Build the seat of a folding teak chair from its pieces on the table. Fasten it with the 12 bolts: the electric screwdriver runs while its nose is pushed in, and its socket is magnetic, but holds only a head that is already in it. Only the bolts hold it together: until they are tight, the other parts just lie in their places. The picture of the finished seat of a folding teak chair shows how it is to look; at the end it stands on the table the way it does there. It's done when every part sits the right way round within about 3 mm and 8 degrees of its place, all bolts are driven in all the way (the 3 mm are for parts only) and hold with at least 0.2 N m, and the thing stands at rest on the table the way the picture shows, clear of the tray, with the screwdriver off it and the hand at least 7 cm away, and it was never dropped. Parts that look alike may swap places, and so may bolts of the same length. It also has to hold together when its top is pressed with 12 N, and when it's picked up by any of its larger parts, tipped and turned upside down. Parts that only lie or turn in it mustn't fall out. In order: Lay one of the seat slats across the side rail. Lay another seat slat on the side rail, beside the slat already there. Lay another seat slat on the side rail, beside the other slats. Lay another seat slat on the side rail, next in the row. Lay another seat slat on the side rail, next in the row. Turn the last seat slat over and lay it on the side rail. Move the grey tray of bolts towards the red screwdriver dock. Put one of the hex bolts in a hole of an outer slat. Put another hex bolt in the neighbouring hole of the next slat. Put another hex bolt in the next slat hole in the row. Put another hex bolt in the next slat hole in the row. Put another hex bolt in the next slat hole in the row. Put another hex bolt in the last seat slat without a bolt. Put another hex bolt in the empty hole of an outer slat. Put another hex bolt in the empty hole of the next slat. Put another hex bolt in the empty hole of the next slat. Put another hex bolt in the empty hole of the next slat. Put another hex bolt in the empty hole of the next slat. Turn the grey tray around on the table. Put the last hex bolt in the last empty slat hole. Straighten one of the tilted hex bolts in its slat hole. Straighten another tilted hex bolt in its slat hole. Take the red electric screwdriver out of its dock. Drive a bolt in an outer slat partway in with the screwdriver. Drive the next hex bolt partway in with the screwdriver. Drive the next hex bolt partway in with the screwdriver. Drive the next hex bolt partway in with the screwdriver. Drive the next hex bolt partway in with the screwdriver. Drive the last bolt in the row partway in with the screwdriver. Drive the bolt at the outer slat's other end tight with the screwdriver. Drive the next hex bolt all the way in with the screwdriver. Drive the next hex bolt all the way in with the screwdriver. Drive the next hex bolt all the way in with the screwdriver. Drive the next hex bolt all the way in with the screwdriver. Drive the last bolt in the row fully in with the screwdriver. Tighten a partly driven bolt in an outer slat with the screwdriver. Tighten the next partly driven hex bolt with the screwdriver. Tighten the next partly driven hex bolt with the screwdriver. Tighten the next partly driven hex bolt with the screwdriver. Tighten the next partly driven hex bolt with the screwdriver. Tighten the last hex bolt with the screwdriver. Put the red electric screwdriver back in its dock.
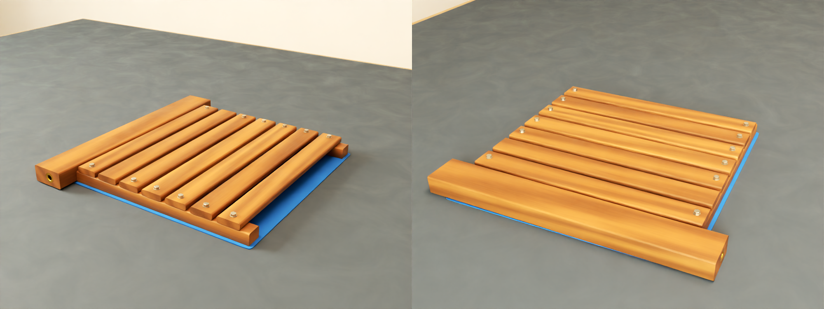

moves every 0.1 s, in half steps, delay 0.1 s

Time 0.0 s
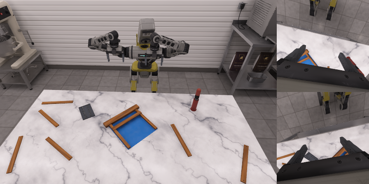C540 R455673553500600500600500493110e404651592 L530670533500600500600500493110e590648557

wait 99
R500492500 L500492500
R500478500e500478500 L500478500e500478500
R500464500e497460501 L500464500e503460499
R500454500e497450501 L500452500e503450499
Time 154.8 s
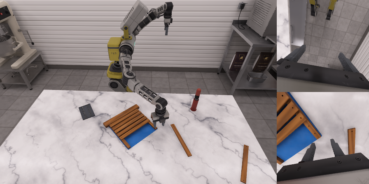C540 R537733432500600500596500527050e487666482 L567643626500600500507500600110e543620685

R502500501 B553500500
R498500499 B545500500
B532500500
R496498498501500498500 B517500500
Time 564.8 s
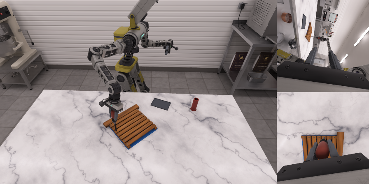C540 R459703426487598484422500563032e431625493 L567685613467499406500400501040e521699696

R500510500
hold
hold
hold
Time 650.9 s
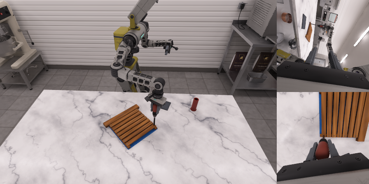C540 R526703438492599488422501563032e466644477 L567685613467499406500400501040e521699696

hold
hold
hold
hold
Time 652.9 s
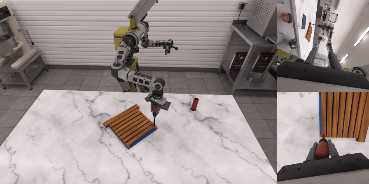C540 R526704438492599488422501563032e466644477 L567685613467499406500400501040e521699696

hold
hold
hold
hold
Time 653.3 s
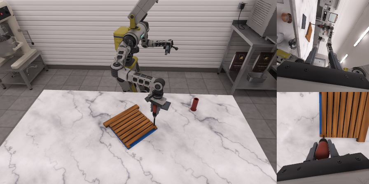C540 R526704438492599488422501562032e466644477 L567685613467499406500400501040e521699696

R500510500
hold
hold
hold
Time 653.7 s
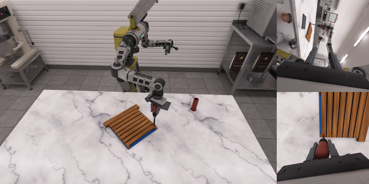C540 R526704438492599488422501563032e466644477 L567685613467499406500400501040e521699696

hold
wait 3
R499502502
R500492500
R498480499
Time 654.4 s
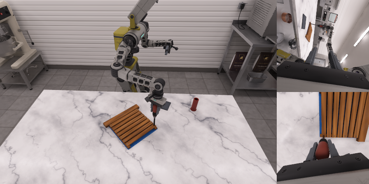C540 R526704438492599488422501563032e466644477 L567685613467499406500400501040e521699696

R498466499
R497458501
R500466500
R500480500
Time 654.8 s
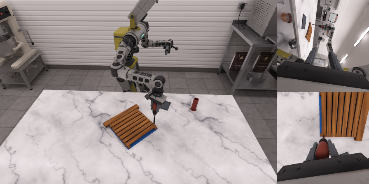C540 R526698438492599489422501563032e466643477 L567685613467499406500400501040e522699696

hold
R500496500
R500498500
hold
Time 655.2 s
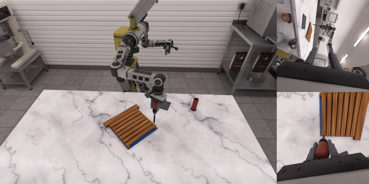C540 R526695438492599489422501563032e466643477 L567685613467499406500400501040e522699697

hold
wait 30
R500496500
R502482501
R504464502
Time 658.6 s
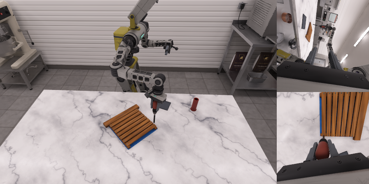C540 R526695438492599489422501563032e466643477 L567685613467499406500400501040e521699696

R501446503
R497434501
R502430501500498500500
R512432507500494500500
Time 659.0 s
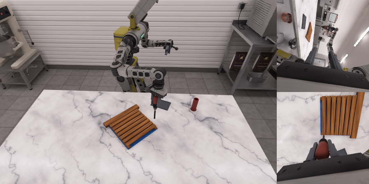C540 R526683438492599488422501563032e467641477 L567685613467499406500400501040e521699696

R535444519500480500500
R559458531499466502500
R579476539499456502500
R589490546500450500500
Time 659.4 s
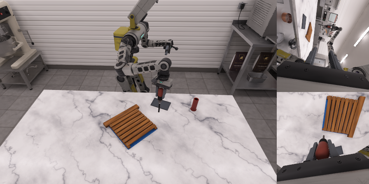C540 R535672443494599487412500547032e475642476 L567685613467499406500400501040e521699696

R593498547501448498500
R595500548501446498500
R596500551500446500500e567492511
R595502553500446500500 Le500500500
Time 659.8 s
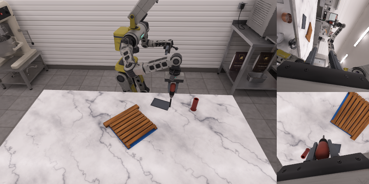C540 R556672453499599486400500508032e490644477 L567685613467499406500400501040e521699696

R594498550500448500500
R594500550500448500500
R592502549500446500500
R590500548501446498500
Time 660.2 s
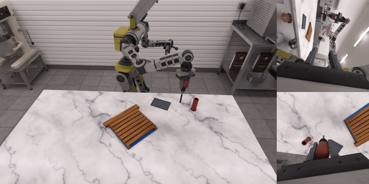C540 R577672464504599487406499467032e505641482 L567685613467499406500400501040e521699696

R590500550501446498500
R591500551498448499500
R590498548498448499500
R586494544500450500500
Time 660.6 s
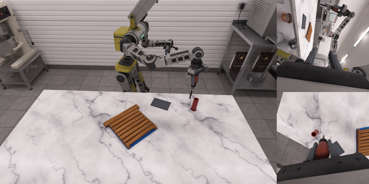C540 R597673475509599490427500432032e522639491 L567685613467499406500400501040e521699696

R566494534501462498500
R545498523499474497500
R522500509498486499500
R507498503
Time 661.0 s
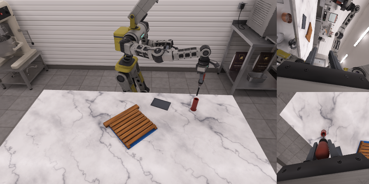C540 R610672482512599492447500415032e535634504 L567685613467499406500400501040e521699696

hold
hold
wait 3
R498506499
R499518497501500498500
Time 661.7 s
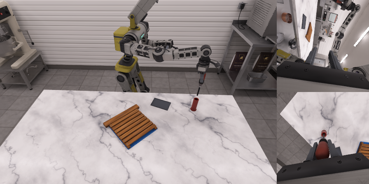C540 R611672482512599492447499415032e537633506 L567685613467499406500400501040e521699696

R499528497
R499534497
R499544497
R501552498
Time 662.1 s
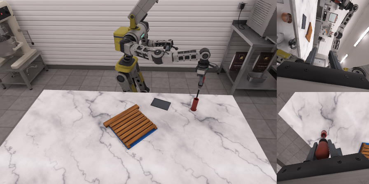C540 R610678481512599493447500415032e535637504 L567685613467499406500400501040e521699696

R501556498
R501556498
R498556499
R498556499
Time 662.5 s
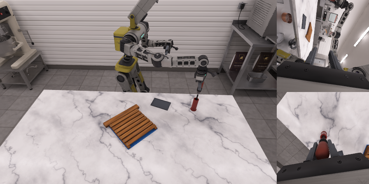C540 R611691481512599493447500415032e534643503 L567685613467499406500400501040e521699696

R498546499
R500532500
R502516501
hold
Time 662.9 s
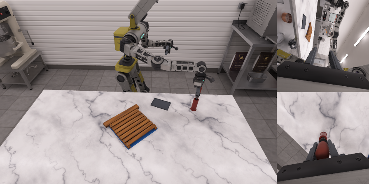C540 R611701481512599493447500415032e534648504 L567685613467499406500400501040e521699696

hold
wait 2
R499500502
R498504504
R498508504
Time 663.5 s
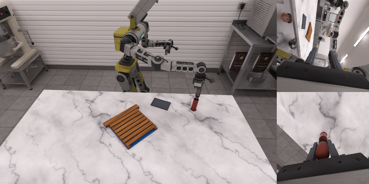C540 R611702481512599493447500415032e534648504 L567685613467499406500400501040e521699696

R499510502
R500510500
R500510500
R500508500
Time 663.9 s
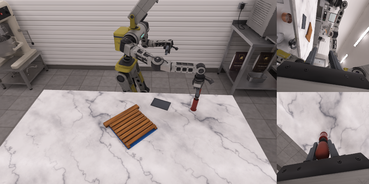C540 R611705481512599493447500415032e534650504 L567685613467499406500400501040e521699696

R500508500
R500508500
R500510500
hold
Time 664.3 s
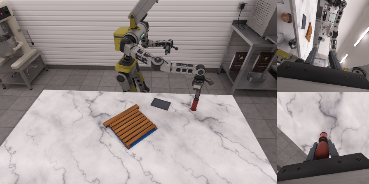C540 R611707481512599493447500415032e534650504 L567685613467499406500400501040e521699696

R500502500
hold
hold
R500502500500500500530
hold
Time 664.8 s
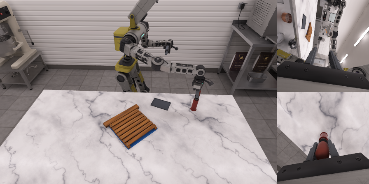C540 R611708481513599493447500415032e534651505 L567685613467499406500400501040e521699696

hold
hold
hold
R500488500
R499470502
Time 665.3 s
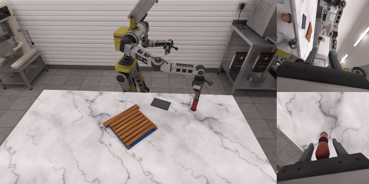C540 R611708481513599493447500415062e534651505 L567685613467499406500400501040e521699696

R501444503
R502424501
R502414501
R502416501
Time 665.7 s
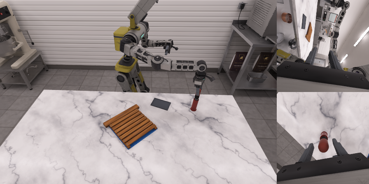C540 R611697482513599493447500415062e534646503 L567685613467499406500400501040e521699696

R500432500
R498454499
R498476499
R500490500
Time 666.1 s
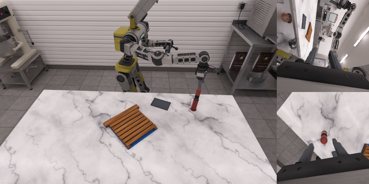C540 R611682481513599493447500415062e535638504 L567685613467499406500400501040e521699696

hold
hold
R500502500
hold
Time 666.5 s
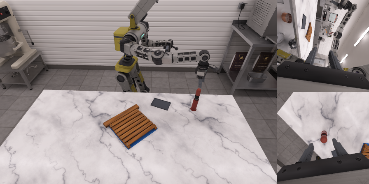C540 R611680481513599493447500415062e535638504 L567685613467499406500400501040e521699696

hold
hold
hold
hold
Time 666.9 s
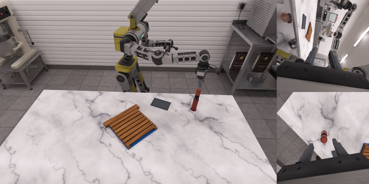C540 R611681482513599493447500415062e535638504 L567685613467499406500400501040e521699696

hold
hold
hold
hold
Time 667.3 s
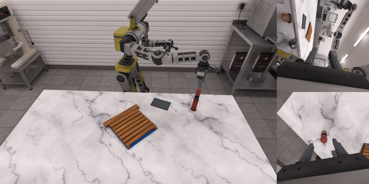C540 R611681482513599493447500415062e535638504 L567685613467499406500400501040e521699696

done
